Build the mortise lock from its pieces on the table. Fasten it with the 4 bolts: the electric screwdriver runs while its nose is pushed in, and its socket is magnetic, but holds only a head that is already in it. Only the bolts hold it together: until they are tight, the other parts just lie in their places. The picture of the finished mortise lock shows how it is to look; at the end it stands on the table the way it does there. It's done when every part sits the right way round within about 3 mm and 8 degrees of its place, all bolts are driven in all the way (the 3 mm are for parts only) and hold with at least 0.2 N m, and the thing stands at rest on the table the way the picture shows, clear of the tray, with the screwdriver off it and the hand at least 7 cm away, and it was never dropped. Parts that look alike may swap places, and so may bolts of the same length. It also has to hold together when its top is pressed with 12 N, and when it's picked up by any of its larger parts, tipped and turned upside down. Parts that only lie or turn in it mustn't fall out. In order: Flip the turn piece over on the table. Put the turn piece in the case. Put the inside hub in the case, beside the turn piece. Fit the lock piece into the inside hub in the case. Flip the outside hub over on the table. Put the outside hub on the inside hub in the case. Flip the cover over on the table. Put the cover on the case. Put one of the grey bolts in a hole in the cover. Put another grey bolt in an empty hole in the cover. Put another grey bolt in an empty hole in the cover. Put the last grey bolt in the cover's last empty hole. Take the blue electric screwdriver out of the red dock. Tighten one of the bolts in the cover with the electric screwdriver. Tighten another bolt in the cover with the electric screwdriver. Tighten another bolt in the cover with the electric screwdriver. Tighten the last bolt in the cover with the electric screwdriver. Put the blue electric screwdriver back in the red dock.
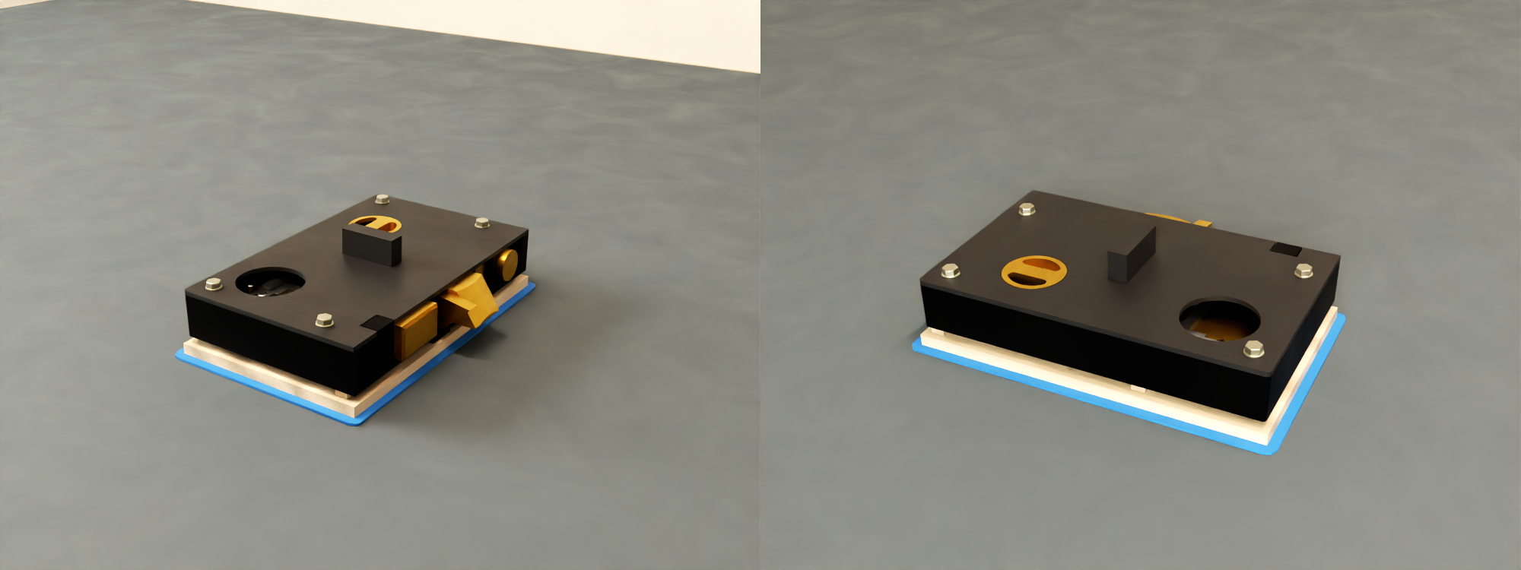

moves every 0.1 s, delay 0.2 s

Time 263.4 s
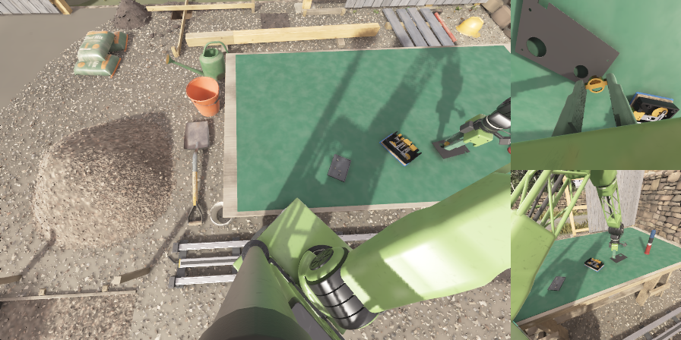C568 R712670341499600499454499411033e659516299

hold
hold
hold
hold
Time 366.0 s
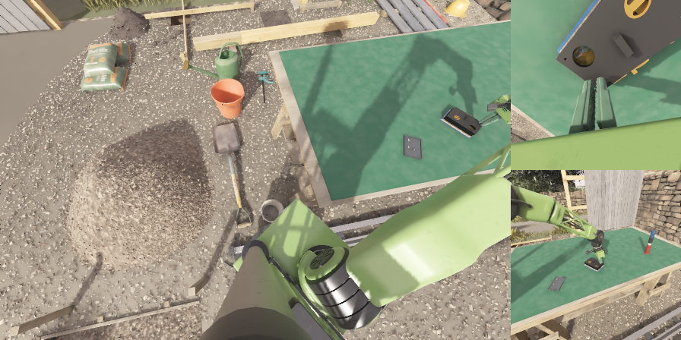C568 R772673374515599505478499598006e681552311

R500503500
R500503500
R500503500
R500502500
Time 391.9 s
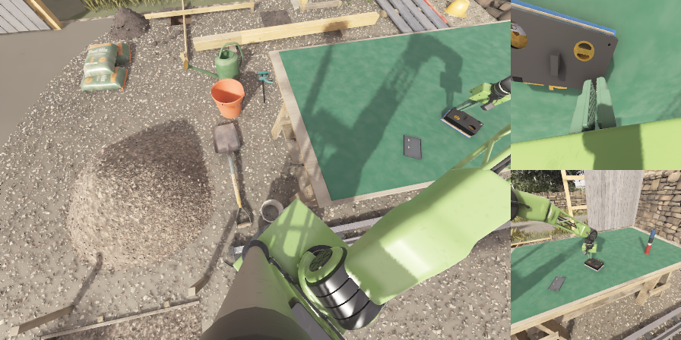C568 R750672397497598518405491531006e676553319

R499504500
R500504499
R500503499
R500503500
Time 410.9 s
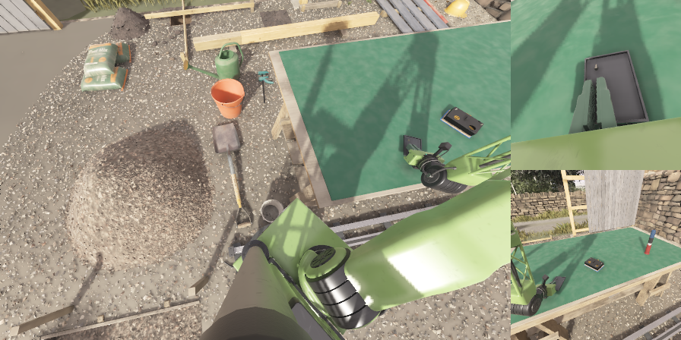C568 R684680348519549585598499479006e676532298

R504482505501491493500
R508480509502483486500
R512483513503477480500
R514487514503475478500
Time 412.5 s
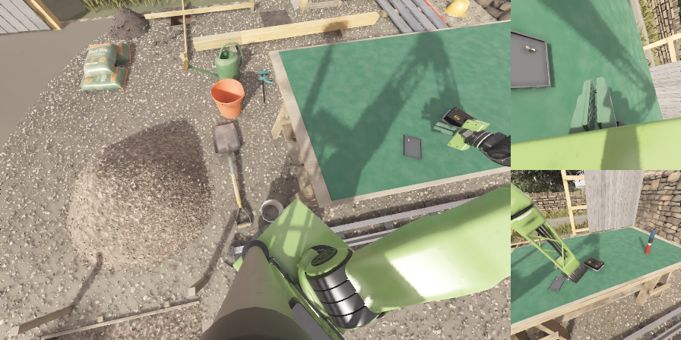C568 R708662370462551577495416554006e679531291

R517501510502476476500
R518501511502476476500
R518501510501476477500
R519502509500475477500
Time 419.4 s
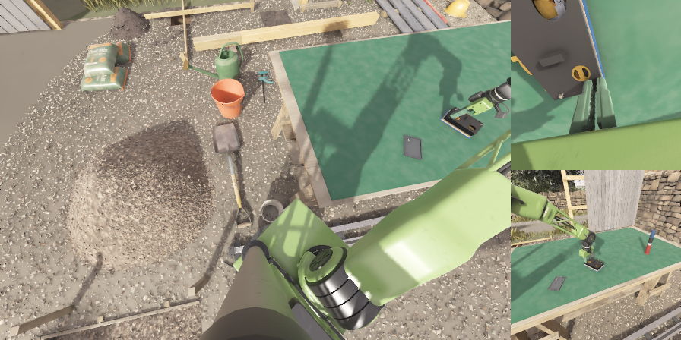C568 R739675385488599510425498434006e675548317

R500503500
R500503500
R500500500
hold
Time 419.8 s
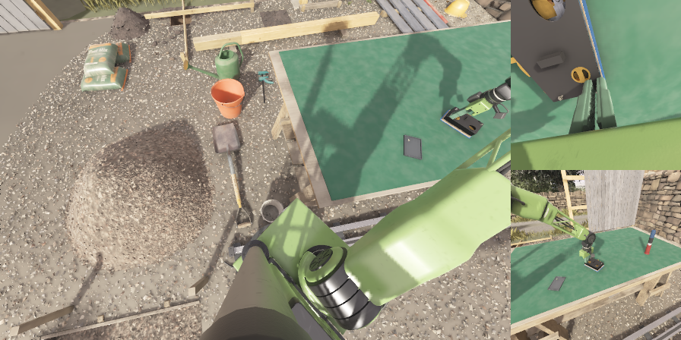C568 R739675385488599510425498434006e675549317

hold
hold
hold
hold
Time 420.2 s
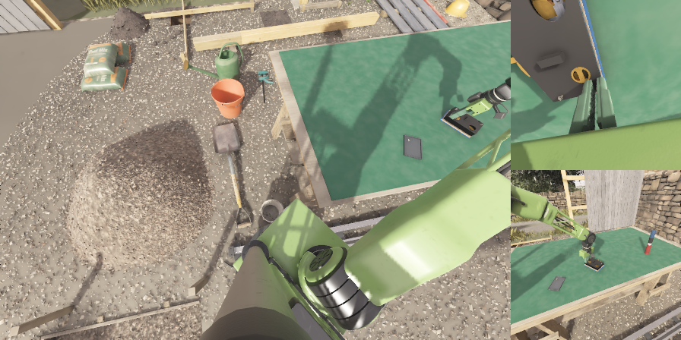C568 R739675385488599510425498434006e675549317

hold
hold
hold
hold
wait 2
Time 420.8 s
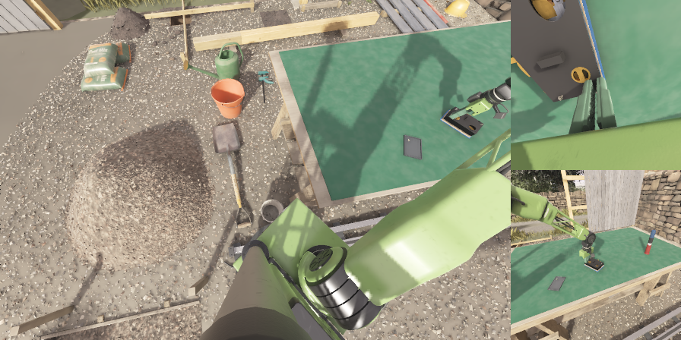C568 R739675385488599510425498434006e675549317

hold
hold
hold
hold
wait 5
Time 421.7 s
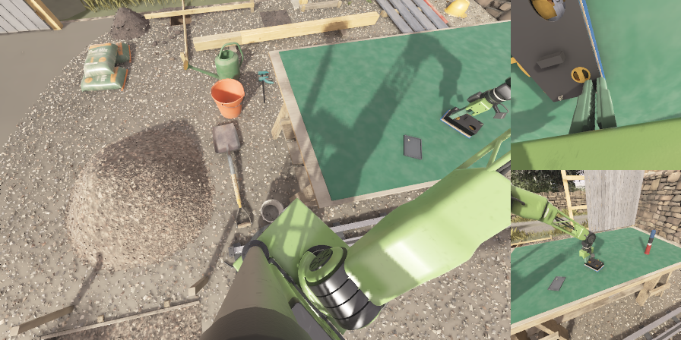C568 R739675385488599510425498434006e675549317

hold
hold
hold
hold
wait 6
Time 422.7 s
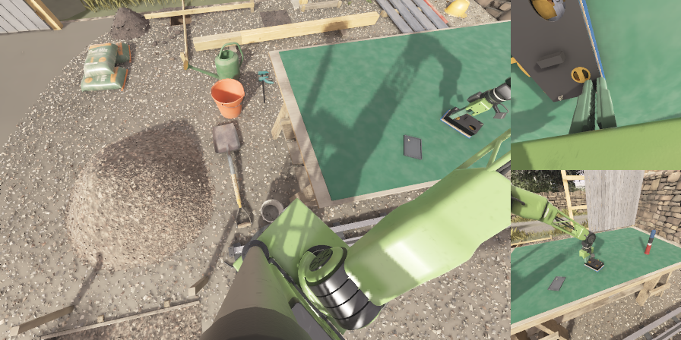C568 R739675385488599510425498434006e675549317

hold
hold
hold
hold
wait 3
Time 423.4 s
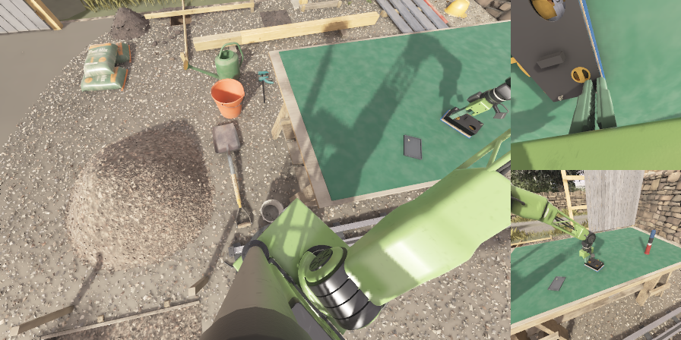C568 R739675385488599510425498434006e675549317

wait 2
R500500500499500499500
R500500500496500496500
R501499500494500495500
R500499499496500496500
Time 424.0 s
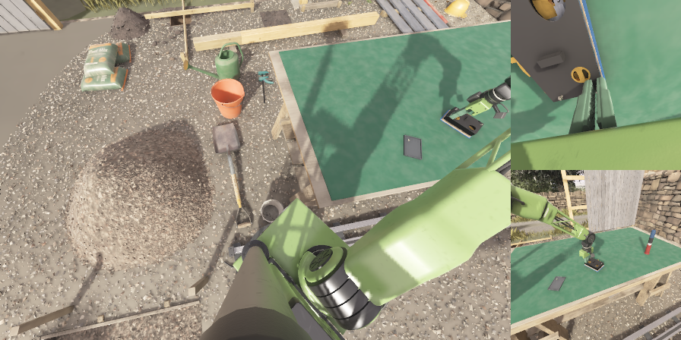C568 R739675385492599506425498434006e674548317

hold
hold
R500500500499500500515
R500500500499500500504
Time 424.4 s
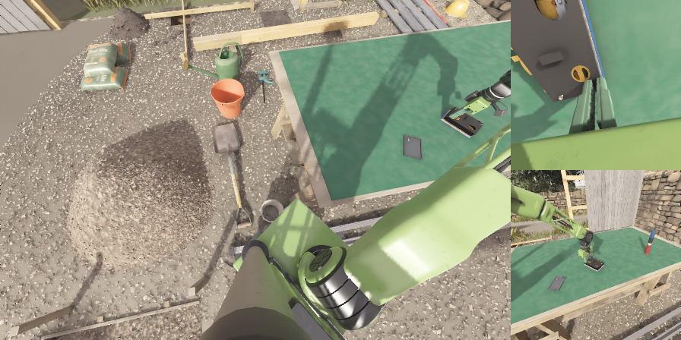C568 R739675385494600504425498434006e672548319

hold
hold
hold
R500498499
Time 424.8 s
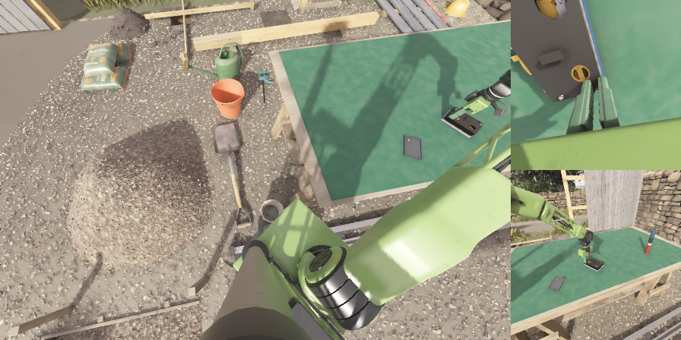C568 R739675385494600503425498434010e672548319

R500494499501501501500
R499486499501502502500
R496482498502507504503
R488484497505518509500
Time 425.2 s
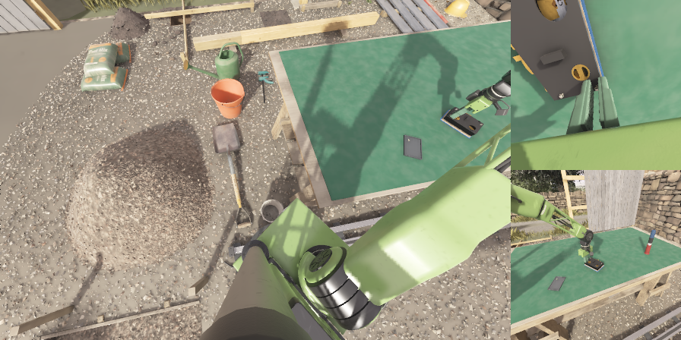C568 R738672385493600504424497435010e672546318

R482489494507527514500
R479491493508530517500
R478492492507531519500
R479494492505531521500
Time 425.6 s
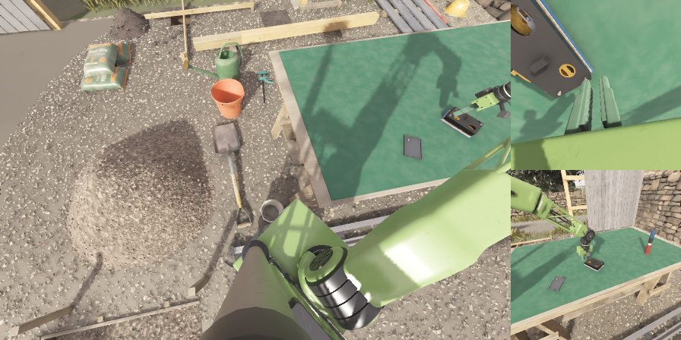C568 R731665383477595521406483470013e673540311

R479495492505530521503
R479495492504529521500
R478496493503529523500
R479499493502528524500
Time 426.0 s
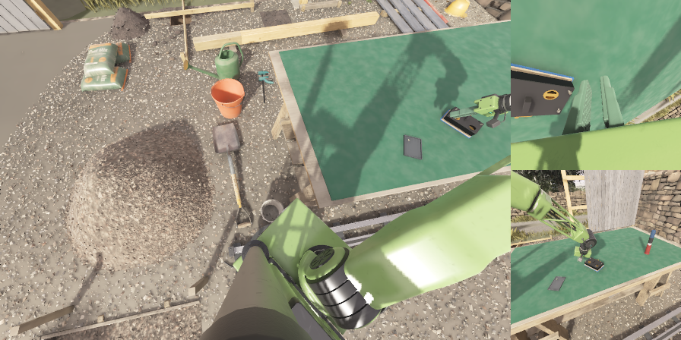C568 R724663380464585538409458507016e675535303

R480498491502528524500
R481498491501528524500
R482498490500527524503
R481498491500527524500
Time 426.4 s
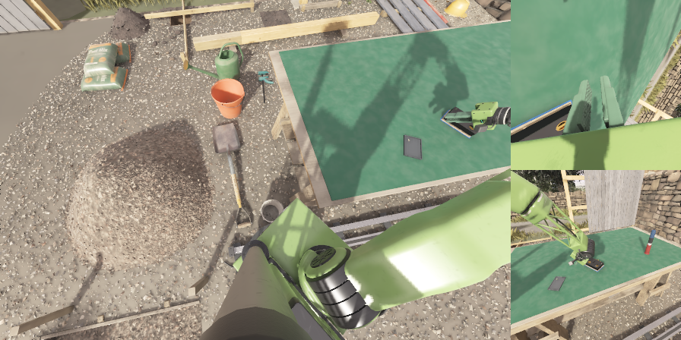C568 R717662376457569558440430539016e678533297

R481498491500527525503
R482500490499526525500
R483502490499525525500
R483501490499525525500
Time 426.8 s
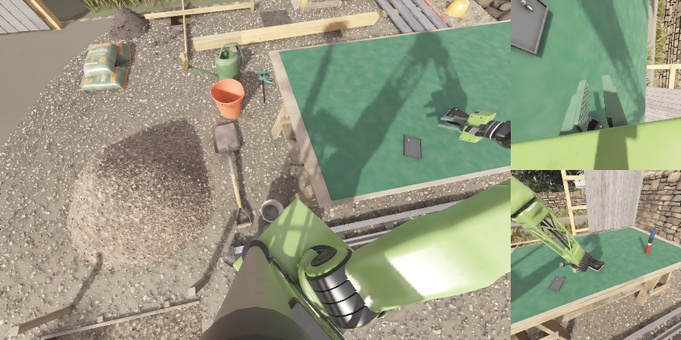C568 R710662372461555574490417556021e679531292

R484502490498525525500
R484502491498525525500
R484503491498526525503
R485504490498526525500
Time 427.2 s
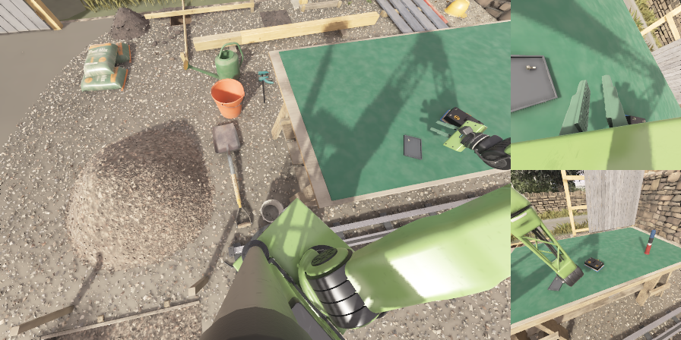C568 R703664367474544586543425551021e679529290

R485505490498525525500
R486506490498525524500
R486507490498526524500
R485509489498527524500
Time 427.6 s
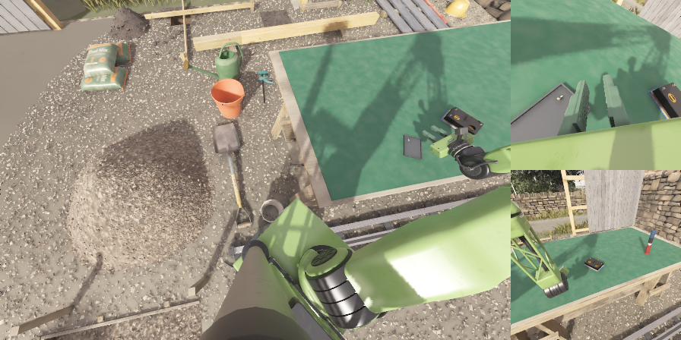C568 R697667361494541591583452527024e676527291

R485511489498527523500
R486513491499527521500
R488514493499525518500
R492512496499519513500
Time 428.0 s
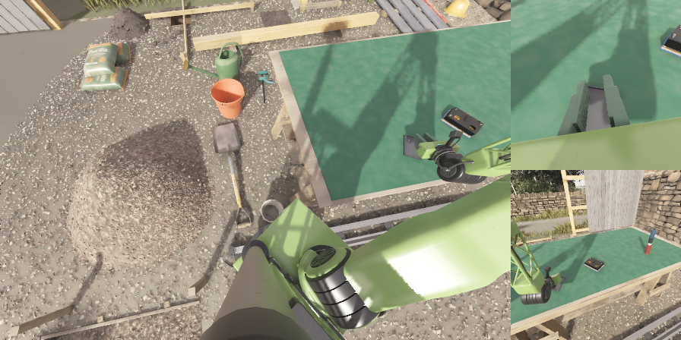C568 R689672355517545588598485489024e672527297

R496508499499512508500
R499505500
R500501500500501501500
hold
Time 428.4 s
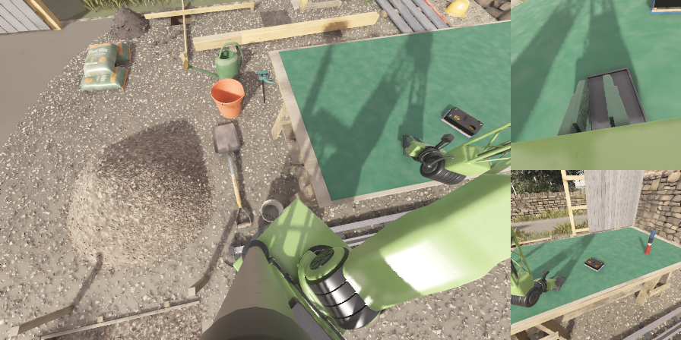C568 R687676354527549583595499470024e669528303

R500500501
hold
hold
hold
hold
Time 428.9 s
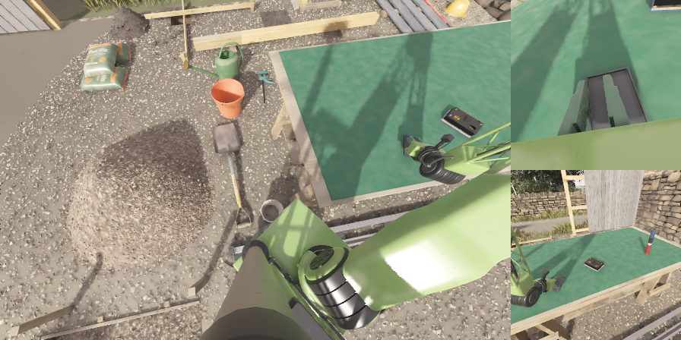C568 R687676354527549583595499470024e669528303

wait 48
R500500500500500500525
R500496496498496502500
R499491491496489505540
R500490484492485505534
R501495480488483504500
R501497477486482503518
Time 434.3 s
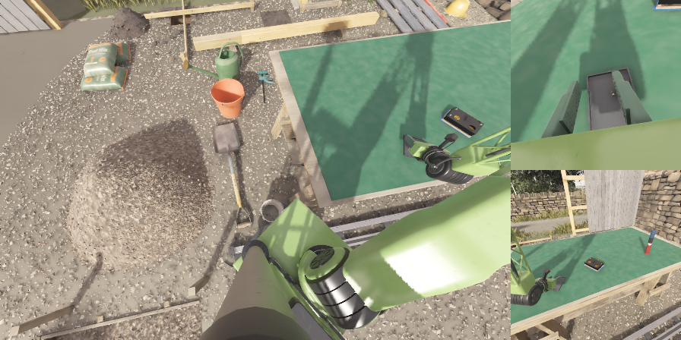C568 R687674351516553583598502480065e669522294

R503500476483482500500
R503502476481482496500
R504503480483485495500
R504506486487490496500
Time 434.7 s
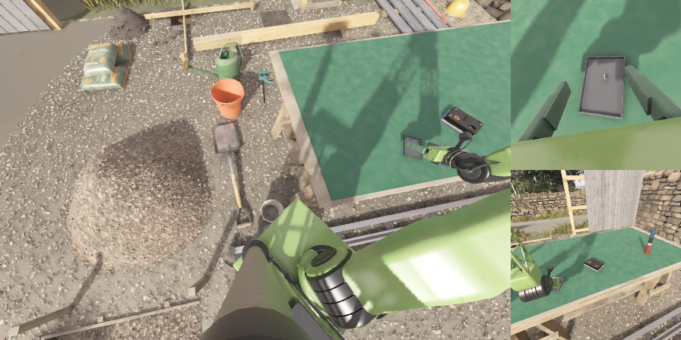C568 R688673341495571570600502506090e666513284

R503505493492494497500
hold
hold
hold
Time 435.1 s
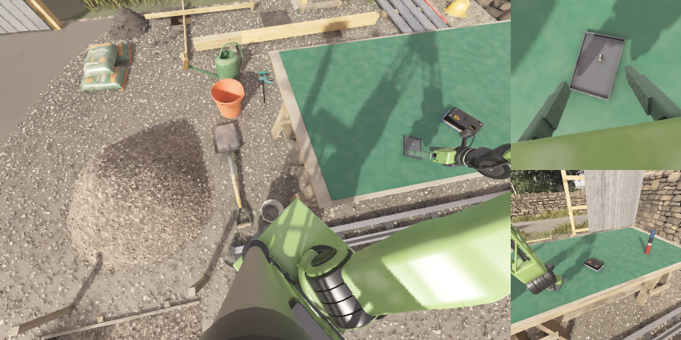C568 R690674336490582557598498519090e665511284

hold
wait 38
R500500501502500501471
R500498506508501503500
R500497513515503504460
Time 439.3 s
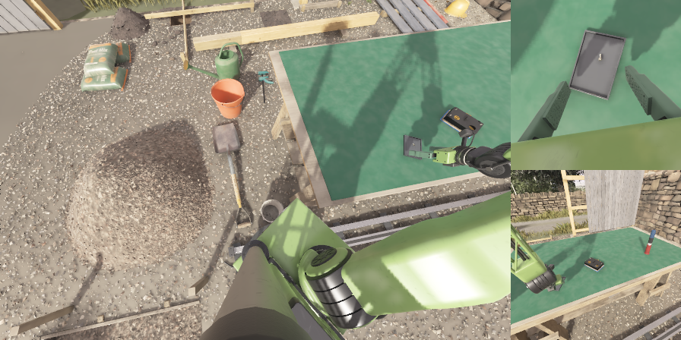C568 R690674336490582557598498519090e665511284

R501499520522505504460
R503502523526506504462
R505505518522506502500
R504505512515505500500
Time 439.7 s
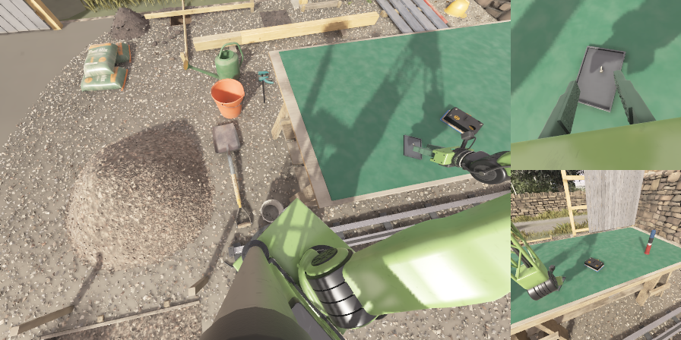C568 R690674343490564576599500514040e675521285

R502502506508502500500
hold
hold
hold
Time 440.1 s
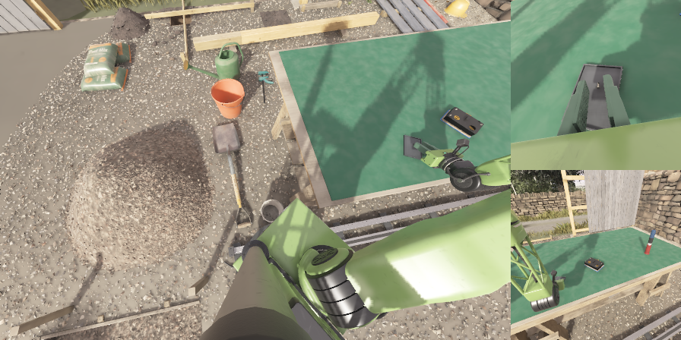C568 R691676348493549587600499509024e680529287

hold
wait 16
R500501500500501500489
R500502501
R500503503500502500500
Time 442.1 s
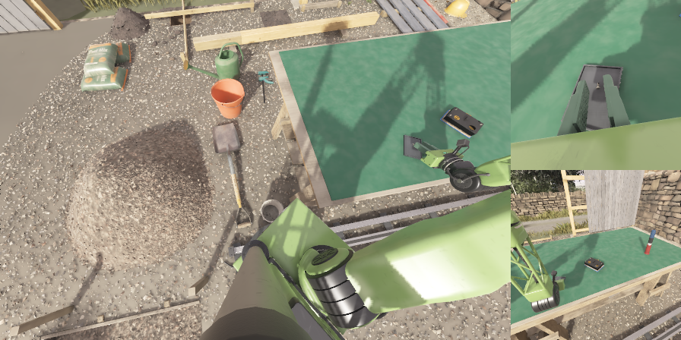C568 R691676348493548587600499508020e680529287

R500503504500503500500
R500504504500503500500
R501504504500503500500
R500504505500503500500
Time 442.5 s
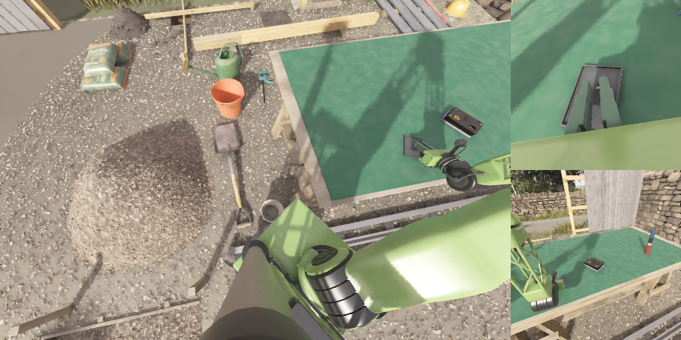C568 R691677349497548587600499505013e680530289

R499504504500503500500
R500505504500503500500
R500504503500502500500
R500504502
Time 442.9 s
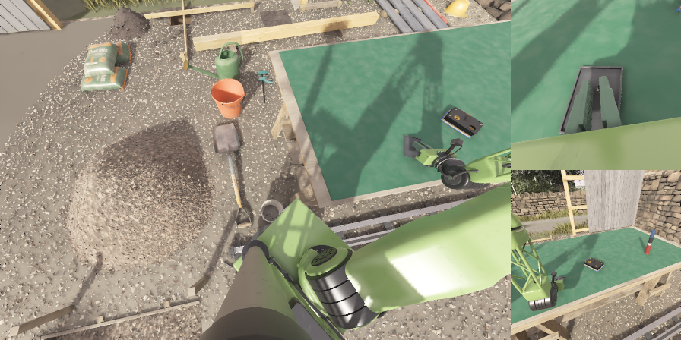C568 R691679351501548587600499500013e680532292

R500504501
R500505501
R500500500
hold
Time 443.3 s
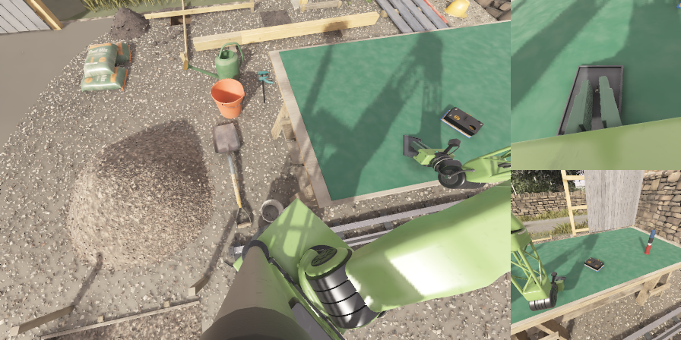C568 R691680352501548588600499499013e681533293

hold
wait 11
R500500501
R500501501500500500496
R500501501
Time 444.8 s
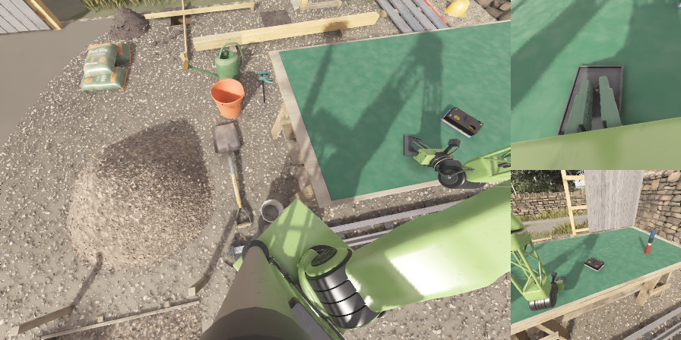C568 R691680352501549587600499499013e680533292

R500501501500500500491
hold
hold
hold
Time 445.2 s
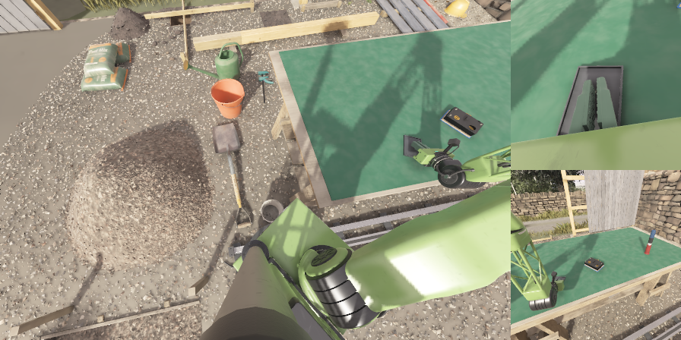C568 R691680352501548587600499499006e680533293

hold
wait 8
R501495500500500501500
R503486501501498502500
R510480504502494505500
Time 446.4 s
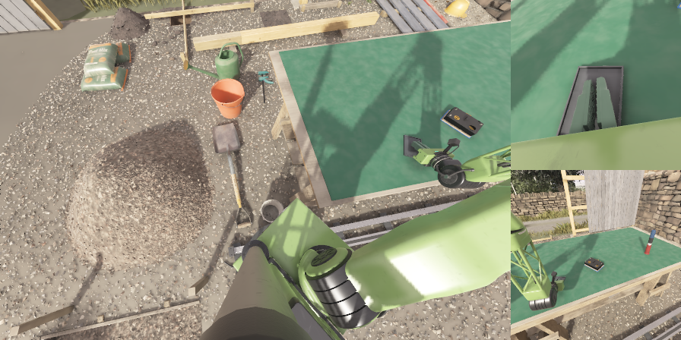C568 R691680352501548587600499499006e680532292

R520479507501489509500
R528481508499486510500
R531485508496484508500
R533490508492484506500
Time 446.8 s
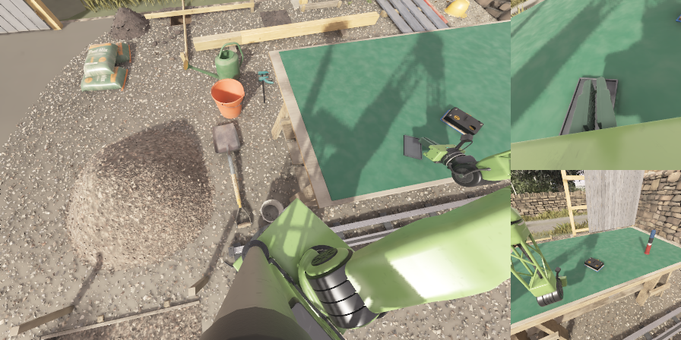C568 R697672355486547587599509511006e680528286

R534493506488485504500
R534495505484486501500
R536497505481488498500
R538499505479490495500
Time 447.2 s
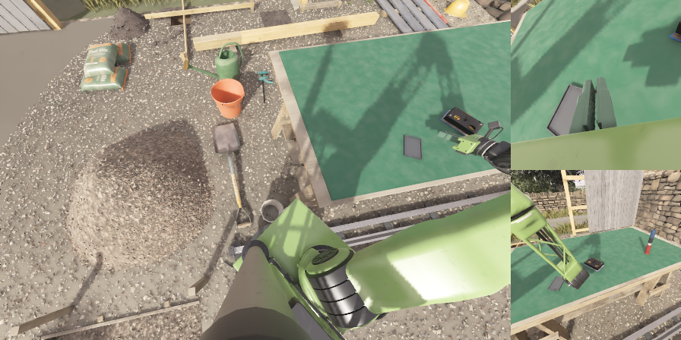C568 R712668358462557573593520532006e683531285

R539501504477492492500
R540503504475495490500
R542505505474497487500
R543507504474500485500
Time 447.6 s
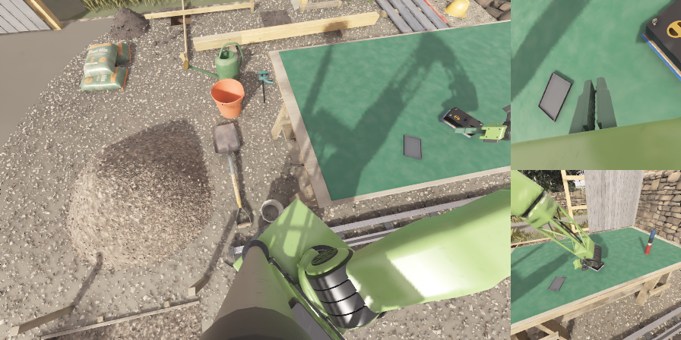C568 R729667359459580545589525538006e682535292

R543508504475502483500
R543509503475504480500
R542511503476505479500
R533512503481504481500
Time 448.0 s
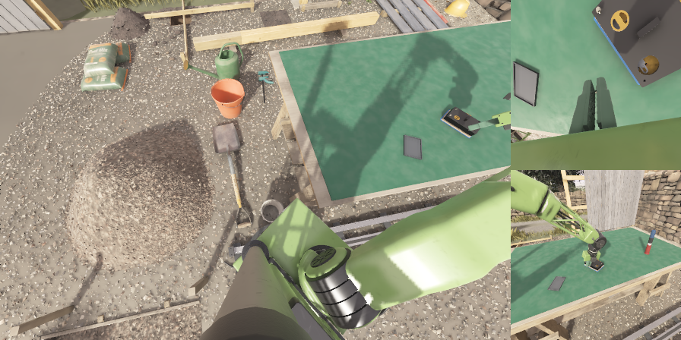C568 R749668361480597510594516529006e680543304

R522514502487503486500
R511510501493502492500
R503506500497501497500
hold
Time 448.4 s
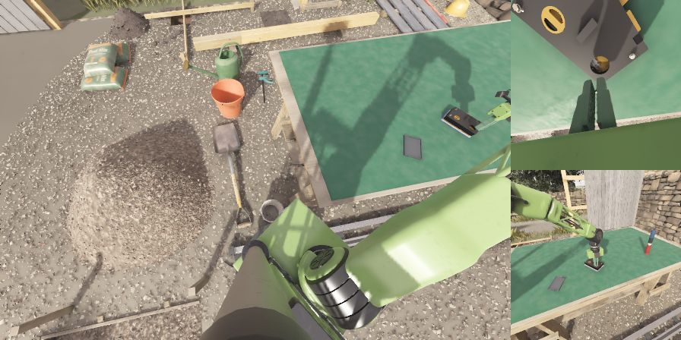C568 R762672362504599486598499520006e680551312

hold
hold
hold
hold
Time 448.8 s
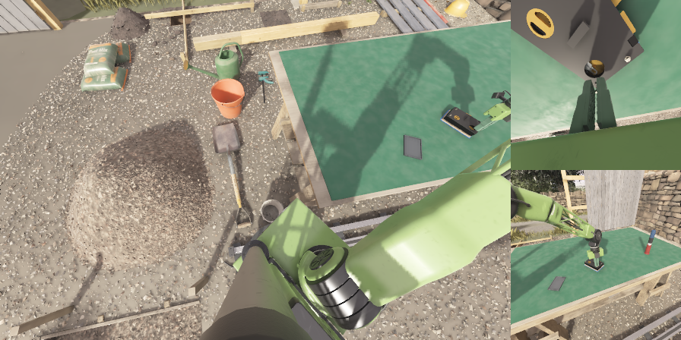C568 R762673362505599485598498520006e679551313

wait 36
R500501500
R499502501499499500500
R499503501
R500503500
R500503500
